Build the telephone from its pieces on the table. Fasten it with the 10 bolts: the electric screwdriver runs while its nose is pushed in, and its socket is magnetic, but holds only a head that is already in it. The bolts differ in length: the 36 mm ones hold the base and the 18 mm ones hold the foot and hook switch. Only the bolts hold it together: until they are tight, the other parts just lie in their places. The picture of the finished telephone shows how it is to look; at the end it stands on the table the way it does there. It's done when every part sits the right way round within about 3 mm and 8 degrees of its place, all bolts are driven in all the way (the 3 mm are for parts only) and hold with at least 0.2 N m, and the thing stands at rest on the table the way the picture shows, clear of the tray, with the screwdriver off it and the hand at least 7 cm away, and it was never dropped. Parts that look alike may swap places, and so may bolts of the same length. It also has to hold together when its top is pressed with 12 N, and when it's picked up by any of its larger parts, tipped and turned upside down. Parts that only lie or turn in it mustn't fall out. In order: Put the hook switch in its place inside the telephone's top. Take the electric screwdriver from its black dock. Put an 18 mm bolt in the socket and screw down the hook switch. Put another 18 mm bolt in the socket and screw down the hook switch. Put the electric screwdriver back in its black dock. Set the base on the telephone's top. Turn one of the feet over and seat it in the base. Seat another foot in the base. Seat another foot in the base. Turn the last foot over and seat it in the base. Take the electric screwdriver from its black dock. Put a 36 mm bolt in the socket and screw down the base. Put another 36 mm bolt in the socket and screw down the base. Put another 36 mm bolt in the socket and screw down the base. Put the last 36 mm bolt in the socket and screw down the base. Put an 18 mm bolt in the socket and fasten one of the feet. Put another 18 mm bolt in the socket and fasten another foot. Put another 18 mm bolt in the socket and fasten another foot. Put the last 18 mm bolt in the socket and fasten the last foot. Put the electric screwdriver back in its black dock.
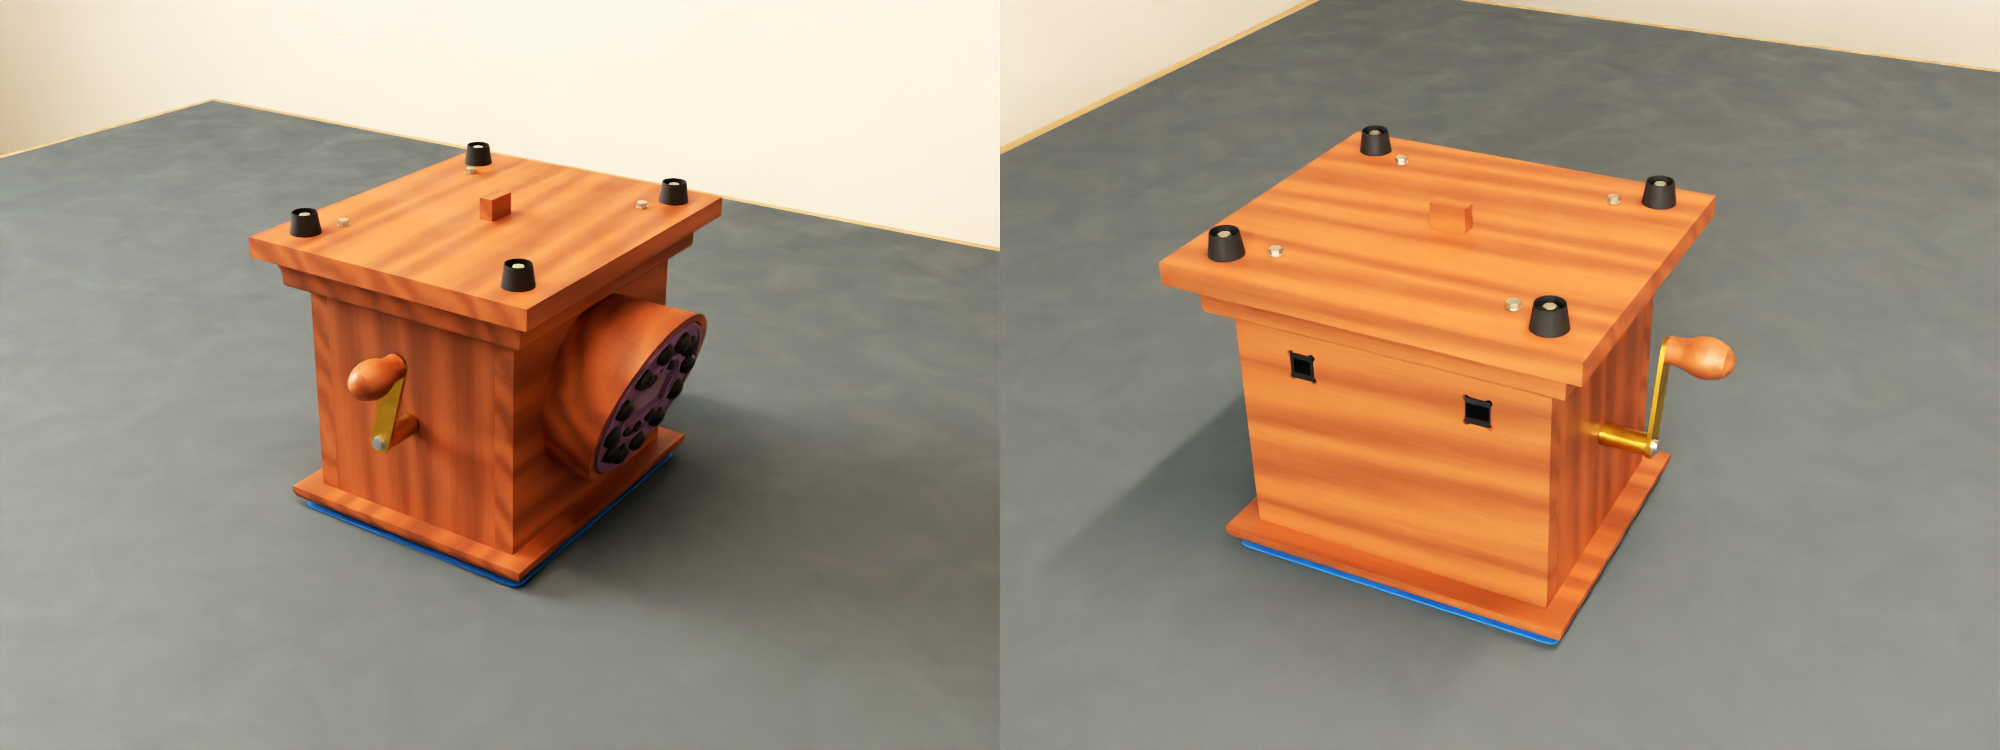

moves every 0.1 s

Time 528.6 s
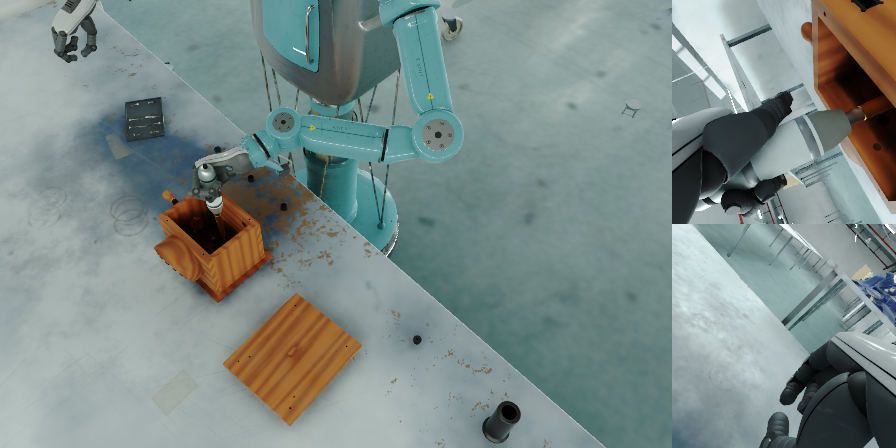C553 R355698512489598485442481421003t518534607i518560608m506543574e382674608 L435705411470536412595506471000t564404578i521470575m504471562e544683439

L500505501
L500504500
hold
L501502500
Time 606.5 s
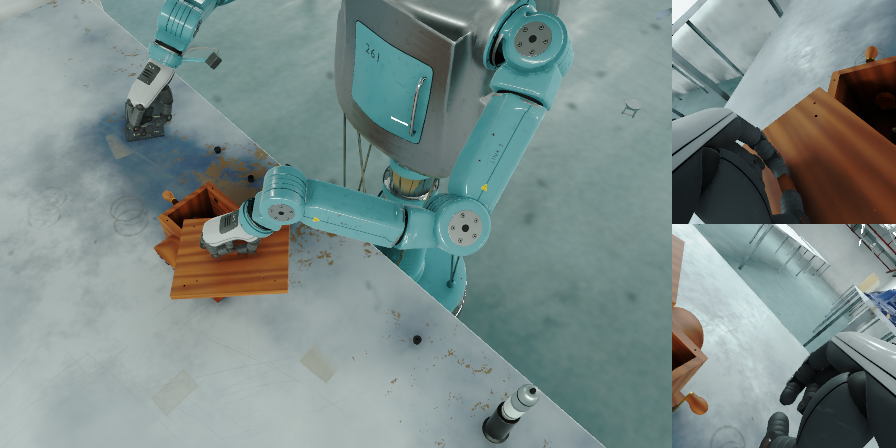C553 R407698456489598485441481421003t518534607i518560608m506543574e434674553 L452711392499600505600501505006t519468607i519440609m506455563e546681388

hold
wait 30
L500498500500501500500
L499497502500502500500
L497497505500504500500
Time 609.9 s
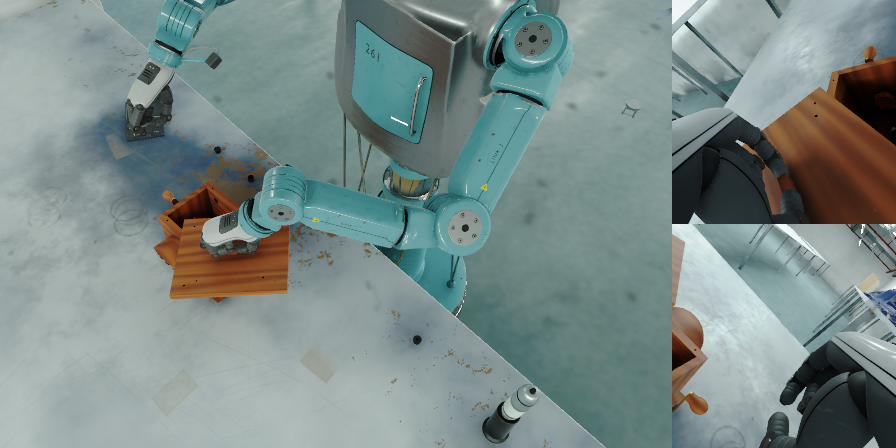C553 R407698456489598485441481421003t518534607i518560608m506543574e434674553 L452710392499600505600501504006t519468607i519440609m506455563e546681388

L495496509500507500500
L493494512501509500500
L491493513501511500500
L491494513501512499500
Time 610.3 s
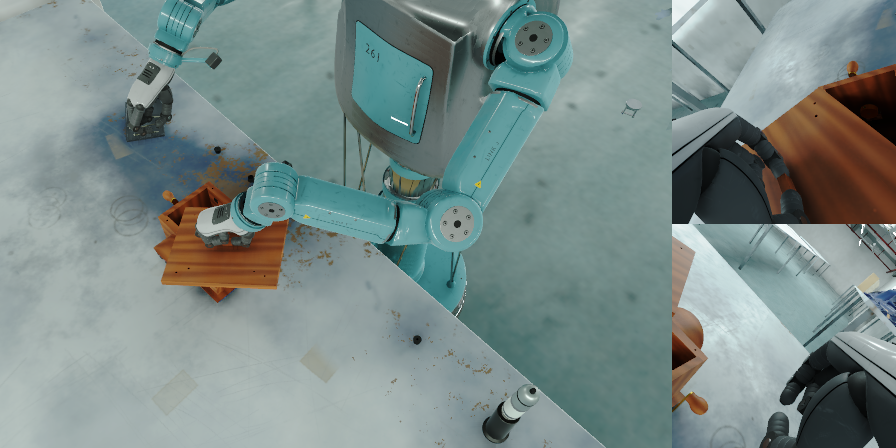C553 R407698456489598485441481421003t518534607i518560608m506543574e434674553 L449709396500600506600500491006t519468607i519440609m506455563e542679389

L491495514501512499500
L492495514501512500500
L492497514501512500500
L492497513501512499500
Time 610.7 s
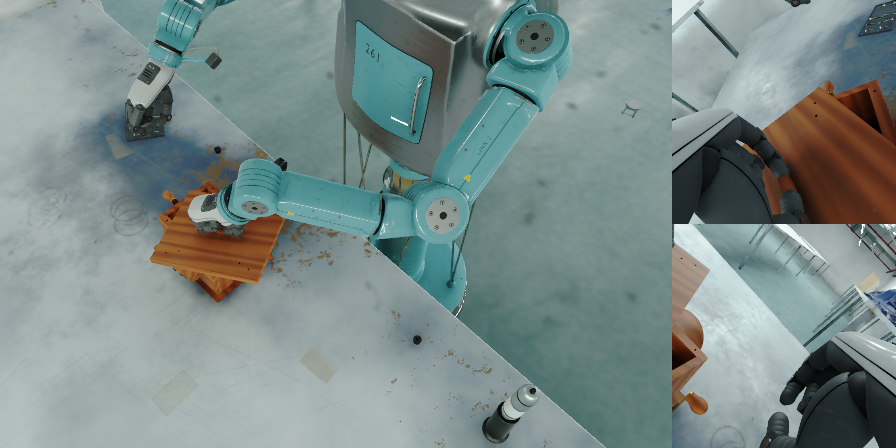C553 R407698456489598485441481421003t518534607i518560608m506543574e434674553 L445708402502600507597500474006t519468607i519440609m506455563e536677391

L492498513501511499500
L492498513500511500500
L493498513500512500500
L493498513501512499500
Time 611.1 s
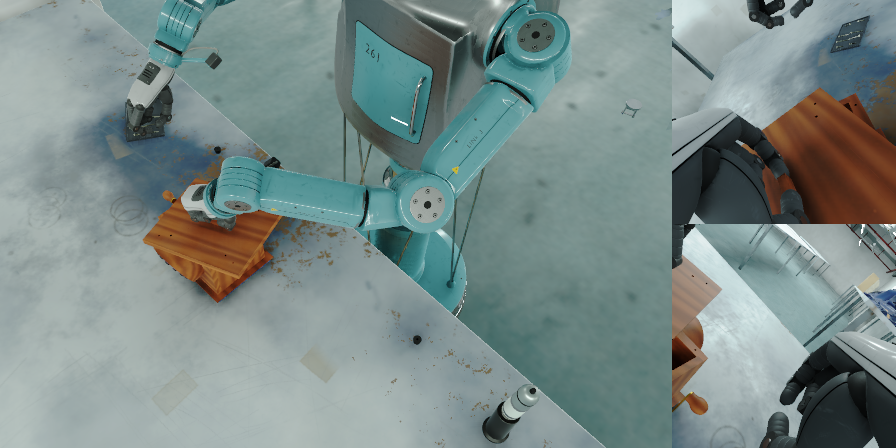C553 R407698456489598485441481421003t518534607i518560608m506543574e434674553 L442708407504600507591499458006t519468607i519440609m506455563e530674394

L493497512501512499500
L494498512500512499500
L494498512500512499500
L494500512501511499500e485484508
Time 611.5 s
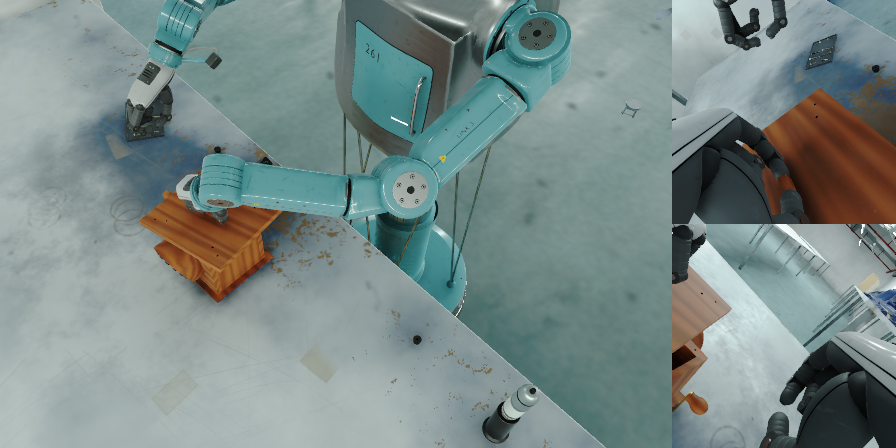C553 R407698456489598485441481421003t518534607i518560608m506543574e434674553 L439708412507600507582498443006t518468607i519440609m506455563e524669399

L494500511501511499500
L494501510500512499500e484481510
L494502512500512499500
L494502510500511499500e482479517
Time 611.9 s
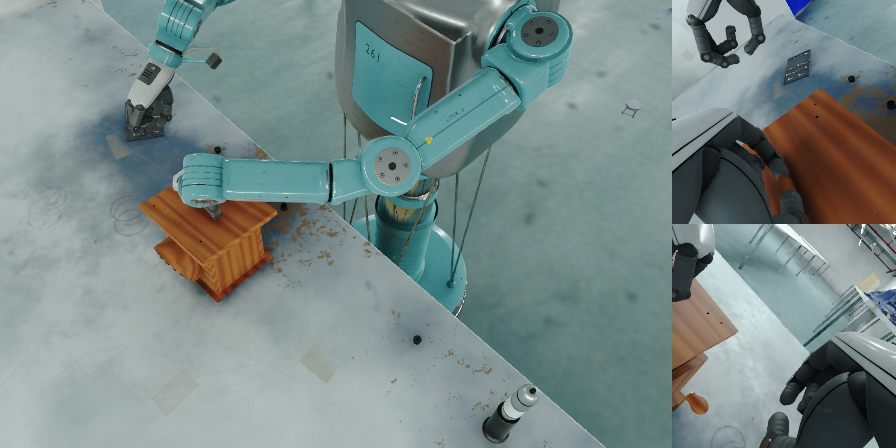C553 R407698456489598485441482421003t518534607i518560608m506543574e434674553 L436709417510599506571497430006t518468607i519440609m506455563e517662403

L495505509500510499500
L496507506500507500500
L499508505500504500500
L500506502500502500500
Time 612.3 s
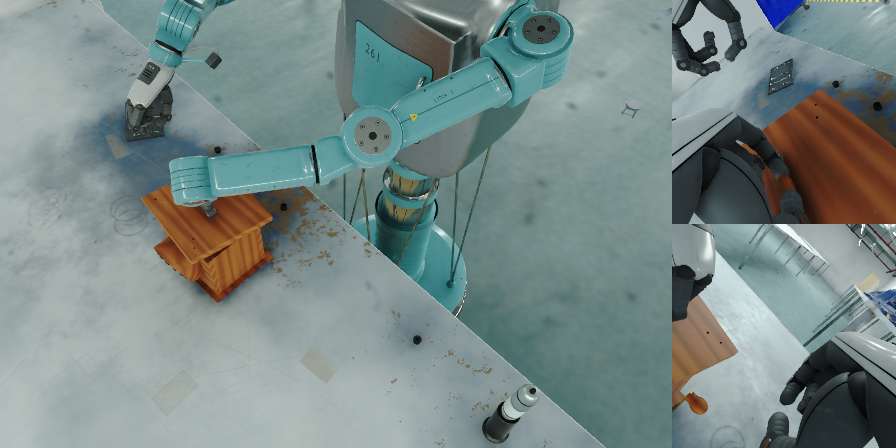C553 R407698456489598485441481421003t518534607i518560608m506543574e434674553 L435712420511599505563497423006t518468607i519440609m506455563e511656411

hold
L499499500
hold
hold
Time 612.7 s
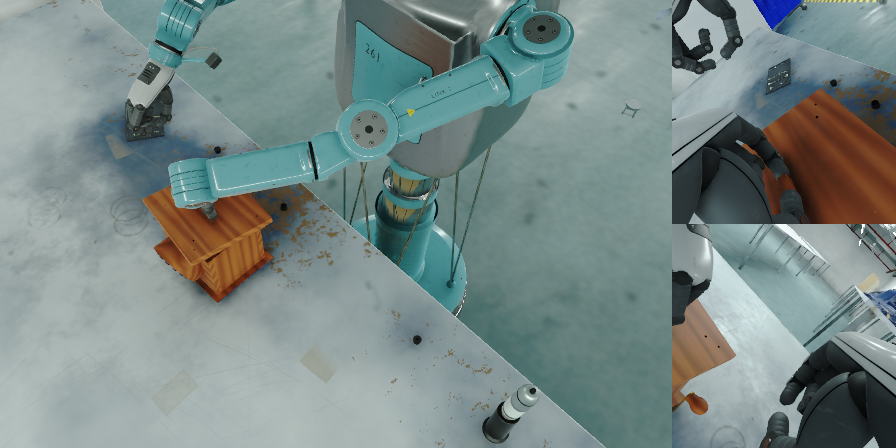C553 R407698456489598485441481421003t518534607i518560608m506543574e434674553 L435714420511599505562497422006t518468607i519440609m506455563e509655413

hold
hold
hold
hold
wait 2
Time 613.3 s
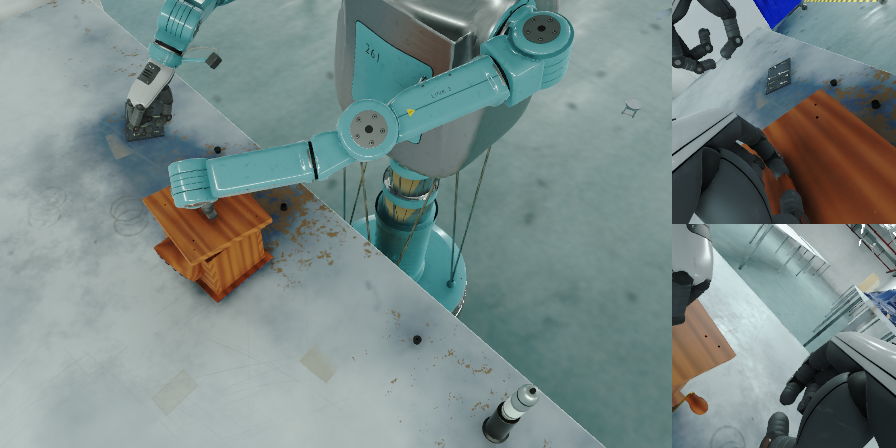C553 R407698456489598485441481421003t518534607i518560608m506543574e434674553 L435714420511599505562497422006t518468607i519440609m506455563e509655413

hold
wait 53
Li501512493
hold
hold
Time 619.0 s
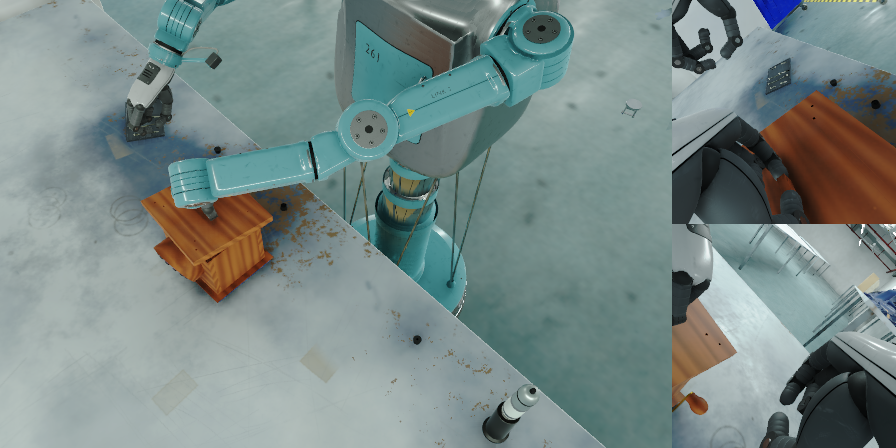C553 R407698456489598485441481421003t518534607i518560608m506543574e434674553 L435714420511599505562497422006t519468607i518440609m506455563e509655413

hold
hold
hold
hold
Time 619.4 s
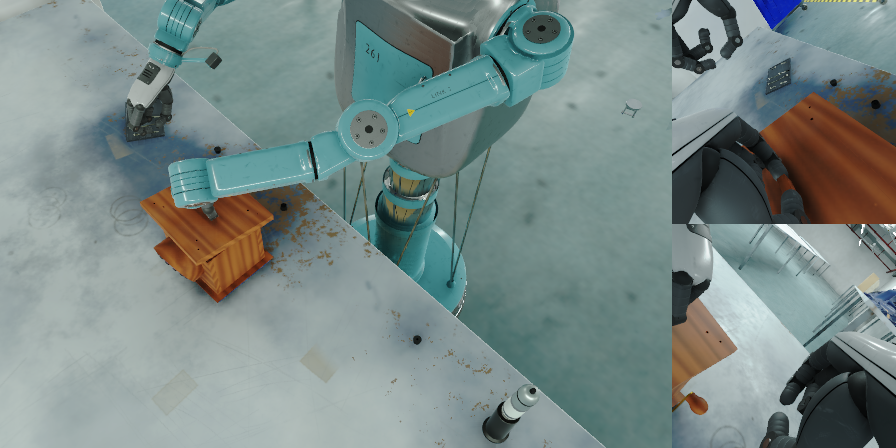C553 R407698456489598485441481421003t518534607i518560608m506543574e434674553 L435714420511599505562497422006t519468607i518440609m506455563e509655413

hold
hold
hold
hold
